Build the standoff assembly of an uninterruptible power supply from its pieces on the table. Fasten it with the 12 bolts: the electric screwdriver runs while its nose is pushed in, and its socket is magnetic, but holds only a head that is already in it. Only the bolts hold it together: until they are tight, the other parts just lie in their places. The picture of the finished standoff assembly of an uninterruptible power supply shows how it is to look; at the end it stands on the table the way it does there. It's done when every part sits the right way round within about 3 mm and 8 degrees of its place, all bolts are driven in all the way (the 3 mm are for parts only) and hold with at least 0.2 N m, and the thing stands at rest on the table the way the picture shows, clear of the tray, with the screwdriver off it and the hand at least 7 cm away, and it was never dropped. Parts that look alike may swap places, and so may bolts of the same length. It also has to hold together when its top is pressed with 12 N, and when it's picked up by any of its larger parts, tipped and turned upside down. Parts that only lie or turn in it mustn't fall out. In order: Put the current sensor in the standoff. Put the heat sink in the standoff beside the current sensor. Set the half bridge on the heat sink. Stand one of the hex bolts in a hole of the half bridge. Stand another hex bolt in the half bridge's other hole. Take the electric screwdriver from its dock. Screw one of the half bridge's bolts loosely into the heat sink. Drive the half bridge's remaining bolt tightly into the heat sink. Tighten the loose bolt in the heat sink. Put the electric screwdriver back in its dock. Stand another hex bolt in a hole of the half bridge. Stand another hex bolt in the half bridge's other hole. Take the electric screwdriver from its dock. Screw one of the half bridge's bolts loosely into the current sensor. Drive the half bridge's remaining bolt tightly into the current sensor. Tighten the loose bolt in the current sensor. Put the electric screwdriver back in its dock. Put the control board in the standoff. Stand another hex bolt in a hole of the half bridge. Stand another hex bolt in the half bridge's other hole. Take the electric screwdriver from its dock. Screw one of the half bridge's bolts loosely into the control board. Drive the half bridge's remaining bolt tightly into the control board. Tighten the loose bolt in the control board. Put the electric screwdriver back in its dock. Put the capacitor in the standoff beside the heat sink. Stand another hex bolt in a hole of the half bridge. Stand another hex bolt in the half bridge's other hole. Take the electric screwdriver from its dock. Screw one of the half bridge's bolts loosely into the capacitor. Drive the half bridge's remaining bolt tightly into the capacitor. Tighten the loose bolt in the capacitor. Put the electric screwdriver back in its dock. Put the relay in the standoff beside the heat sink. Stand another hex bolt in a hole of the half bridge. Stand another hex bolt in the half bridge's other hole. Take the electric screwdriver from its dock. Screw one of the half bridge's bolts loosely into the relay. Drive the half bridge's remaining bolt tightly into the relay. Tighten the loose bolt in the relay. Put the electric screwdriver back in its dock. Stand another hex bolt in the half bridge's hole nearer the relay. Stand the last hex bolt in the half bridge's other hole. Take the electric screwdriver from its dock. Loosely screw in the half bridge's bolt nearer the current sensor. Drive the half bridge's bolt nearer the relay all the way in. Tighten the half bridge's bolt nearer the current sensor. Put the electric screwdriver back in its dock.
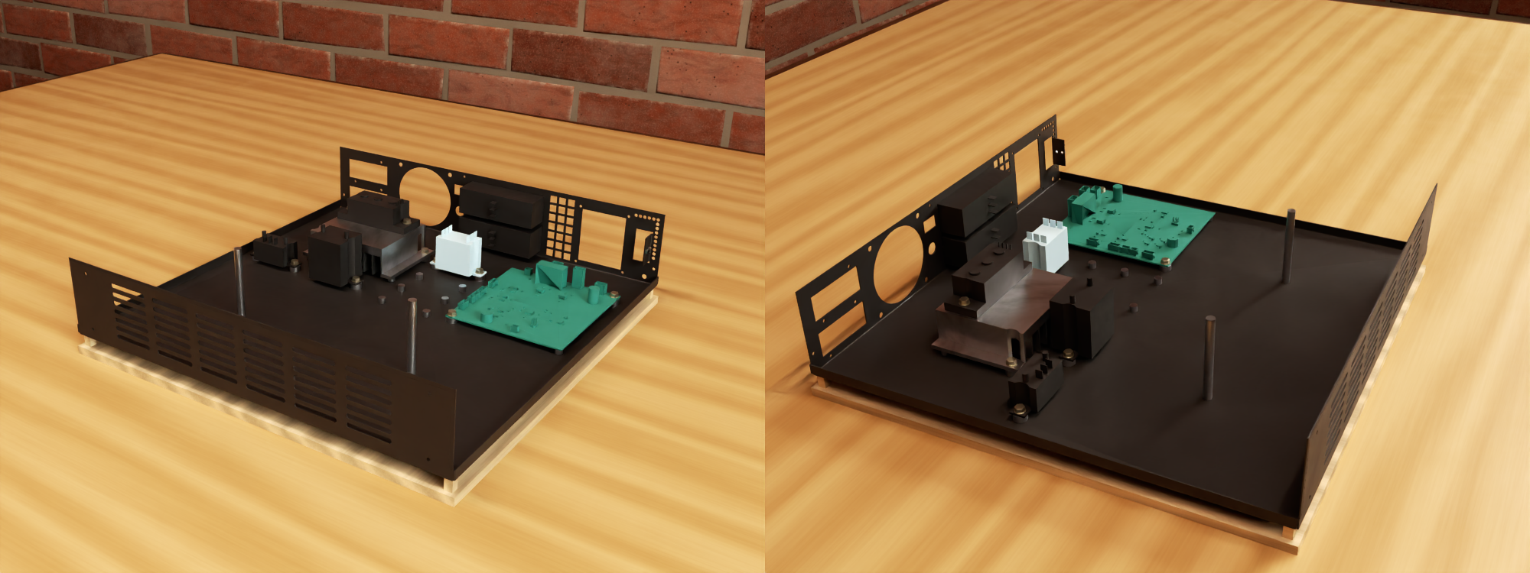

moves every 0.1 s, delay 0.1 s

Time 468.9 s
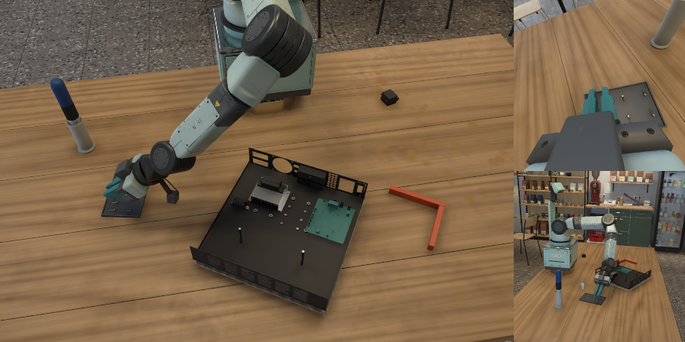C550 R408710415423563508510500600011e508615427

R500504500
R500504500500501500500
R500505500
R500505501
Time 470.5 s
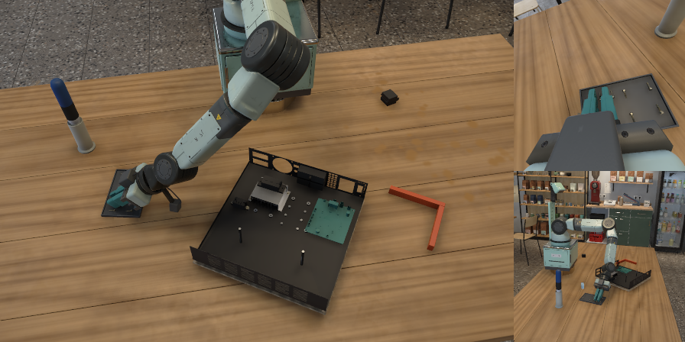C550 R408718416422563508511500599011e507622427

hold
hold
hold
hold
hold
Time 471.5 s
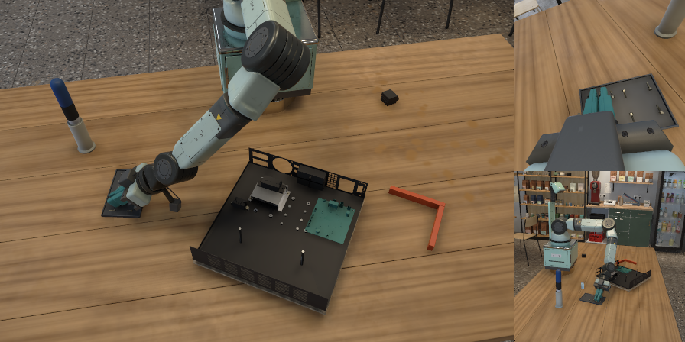C550 R408718416423563508511500599006e507622427

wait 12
R500496500
R500491500
R507482500504497499500
R517474500510492497500
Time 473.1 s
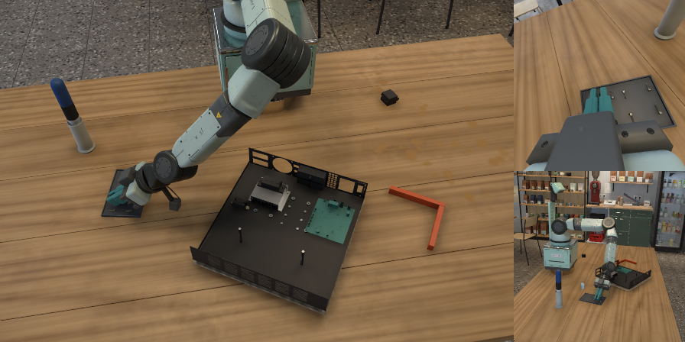C550 R408716416423563508511500599006e508620427

R530474499517486495500
R540481500524482493500
R546487499527479492500
R549489499527477491500
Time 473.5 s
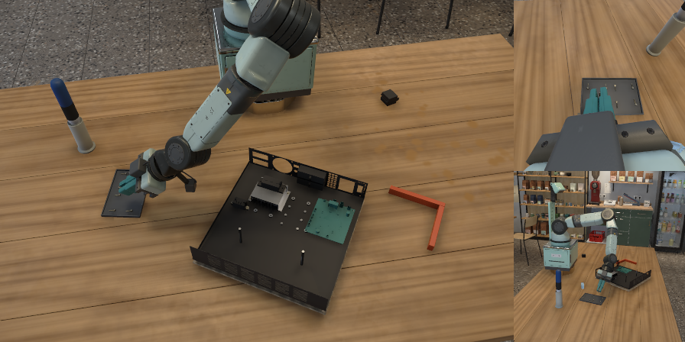C550 R420706416425566509491476597006e511603430

R548491499527476491500e495465512
R547493499526476491500
R548494499526475491500
R548495499525475491500
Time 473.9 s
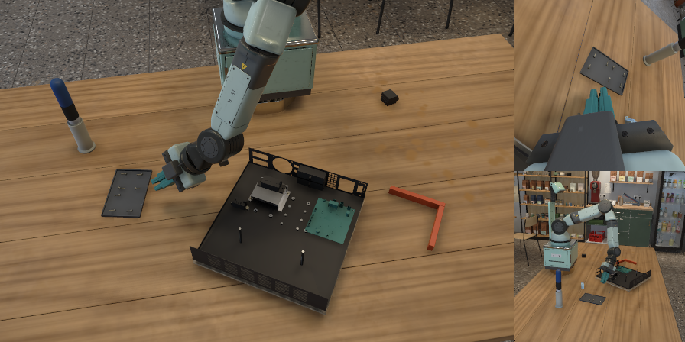C550 R441702415431571511454445569006e510588435

R547496499525475490500
R548497499524475490500
R549497499523475490500e493490505
R548497500523474490500
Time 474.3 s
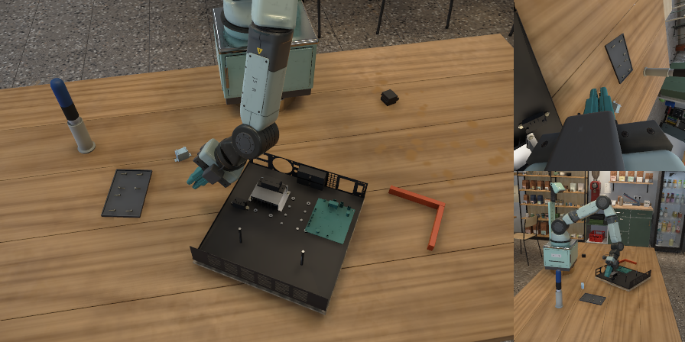C550 R463699414437576513427436522006e509580439

R547498499522473490500
R548499499522472490500
R547499500521473490500
R547500500521472489500
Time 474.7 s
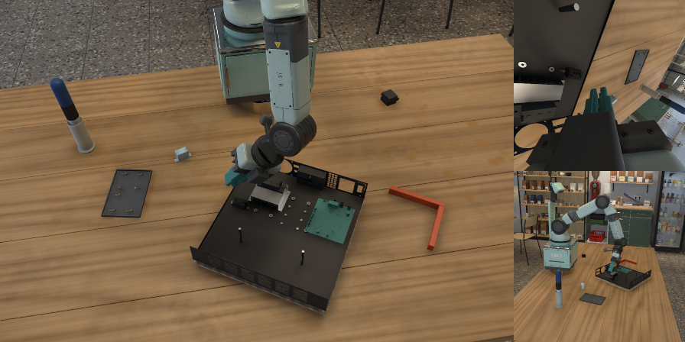C550 R484698414443581515420449469006e507578440

R548501499521471489500
R548503499520472489500e499510494
R545505499518473489500
R539506500515475490500
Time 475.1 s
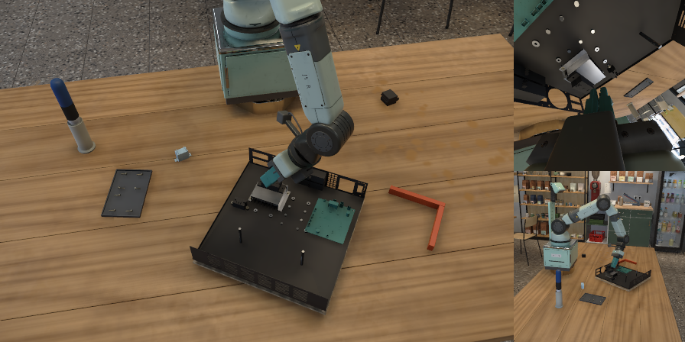C550 R505699414449584518437478425006e508581439

R526510501511482493500
R511515502506490495500
R501512502502496498500
hold
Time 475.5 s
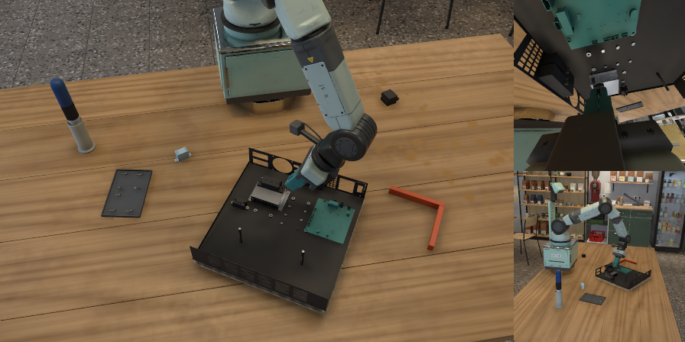C550 R517703414454587519459499409006e509586436

R500501500
hold
hold
hold
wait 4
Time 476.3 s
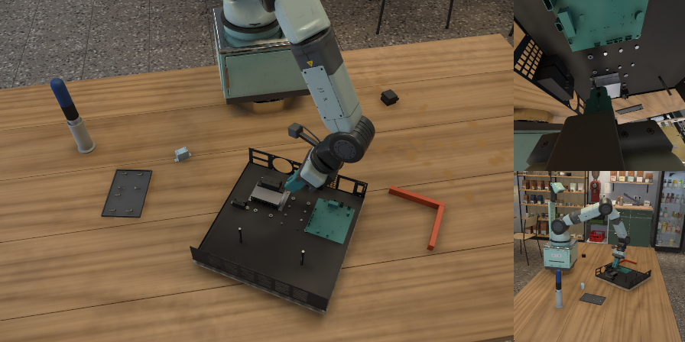C550 R517704415454587519460499408006e509587436

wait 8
R499501501
R498502501
R497502501
R496503502
R496503502
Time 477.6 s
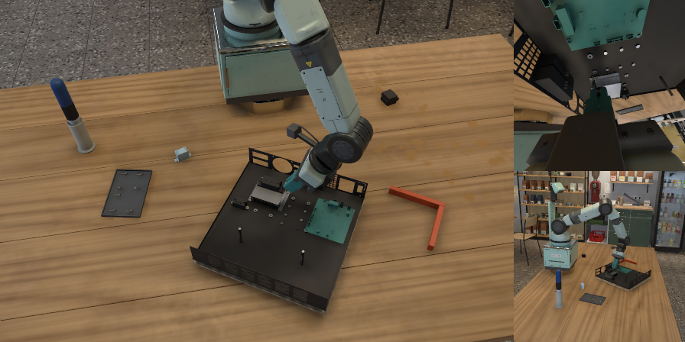C550 R516705415454587519460499408006e509587436

R496503501
R497503501
R498503501
R499502501
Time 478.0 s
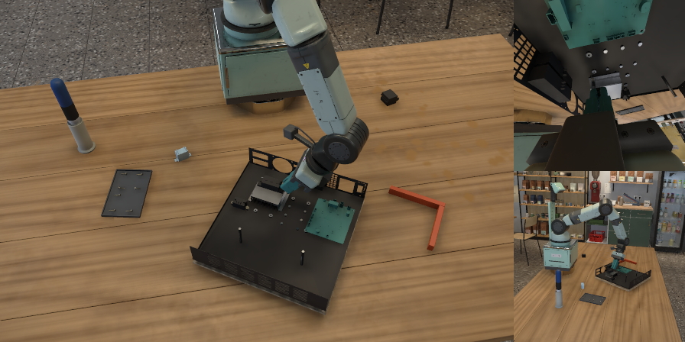C550 R514707416454587519460499408006e508588435

hold
R500501500
R501502499
hold
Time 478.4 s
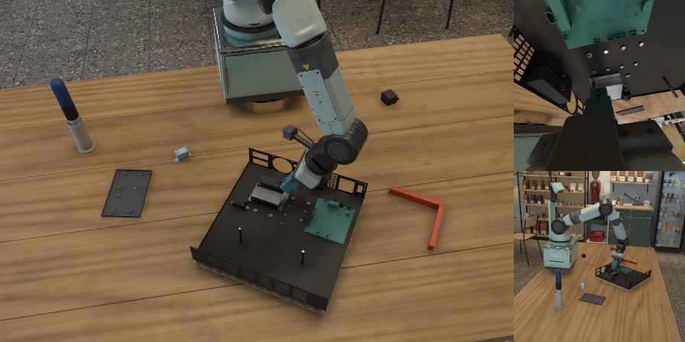C550 R514707416454587519460499408006e508588435

R500501501
hold
R499501501
R499501500
